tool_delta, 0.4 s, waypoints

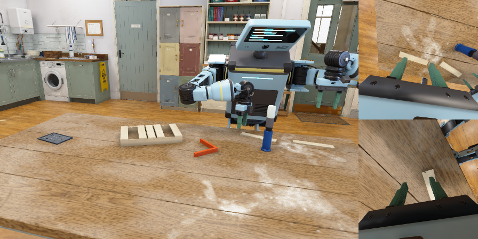R 354 425 1244, -1 100 0, 63 0 78, 56. L 676 260 1050, 0 100 1, -97 0 23, 56. Base. Camera 491, 1 31 95, 100 -2 0

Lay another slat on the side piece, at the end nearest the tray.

R444547499500499489500 L500500500500500500500 B500500500
